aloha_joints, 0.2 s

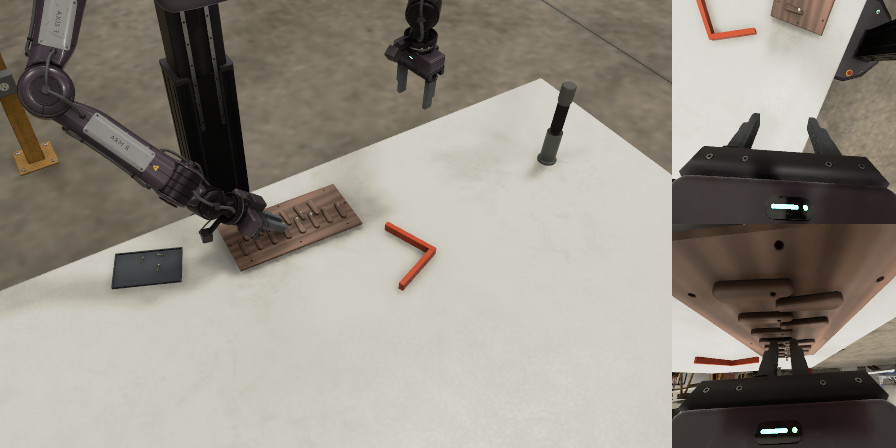R joints 38 36 -88 74 -25 12 24, 398 -28 34, 4 72 -69, -100 5 -1, 16. L joints 103 71 -122 115 -70 -5 52, 390 329 253, 0 0 -100, -98 -17 0, 68. Torso joints 882. Base. Camera 1350 -430 1148, -59 34 -74, 50 86 0
[1.794, 1.243, -2.132, 2.010, -1.221, -0.085, 0.906, 0.62, 0.660, 0.624, -1.544, 1.297, -0.430, 0.209, 0.424, 0.14, 0.882, 0.000, 0.000, 0.000]

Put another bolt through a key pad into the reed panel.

[1.794, 1.243, -2.132, 2.010, -1.221, -0.085, 0.905, 0.62, 0.660, 0.624, -1.544, 1.297, -0.430, 0.210, 0.424, 0.19, 0.882, 0.000, 0.000, 0.000]
